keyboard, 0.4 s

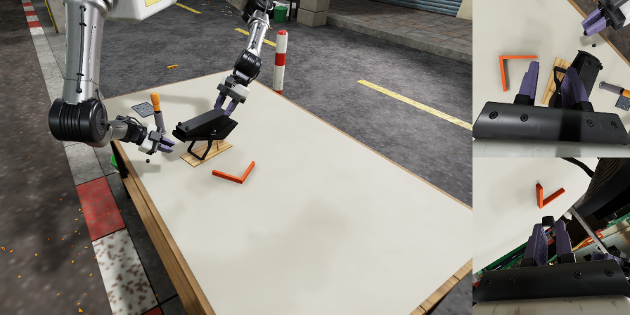R -247 640 905, 79 58 21, 13 -50 86, 15. L -46 498 931, -49 81 -33, -79 -25 56, 34. Base. Camera 788, 0 61 80, 100 0 0

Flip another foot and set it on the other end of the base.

R> d52 r74 s6 i25 e10 l5 x15 L> d75 r38 s22 k8 q5 j16
